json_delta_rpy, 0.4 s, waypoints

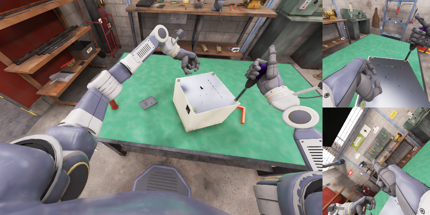R 517 -262 1138, 50 86 8, 85 -51 12, 0, tips 66 95 80, 21 38 72, 5 32 64, -11 30 63, -29 44 74. L 584 -98 1025, -47 -44 -77, -69 72 1, 6, tips 18 -32 107, 18 -62 107, 6 -43 74, -10 -40 66, -21 -39 59. Base. Camera 106 8 1375, 57 7 -82, 13 -99 0

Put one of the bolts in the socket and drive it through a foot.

{"right": {"position": {"x": 2.8, "y": 0.2, "z": 0.0}, "rotation": {"roll": -0.1, "pitch": 0.2, "yaw": 0.0}, "thumb": {"thumb_x": -1.4, "thumb_y": 0.7, "thumb_z": -0.3}, "index": {"index_x": 0.1, "index_y": 0.5, "index_z": -2.9}, "middle": {"middle_x": 0.0, "middle_y": 2.2, "middle_z": -4.5}, "ring": {"ring_x": -0.4, "ring_y": 1.4, "ring_z": -3.3}, "little": {"little_x": -0.1, "little_y": -0.1, "little_z": -1.3}}, "left": {"position": {"x": 0.0, "y": -0.1, "z": 0.0}, "grip": 0.07, "thumb": {"thumb_x": 0.1, "thumb_y": -0.5, "thumb_z": 0.4}, "middle": {"middle_x": 0.0, "middle_y": -0.1, "middle_z": 0.2}, "ring": {"ring_x": -0.1, "ring_y": -0.1, "ring_z": -0.5}, "little": {"little_x": 0.5, "little_y": -0.1, "little_z": -0.1}}, "base": {"forward": 0.0, "left": 0.2, "turn_left": 0.0}}
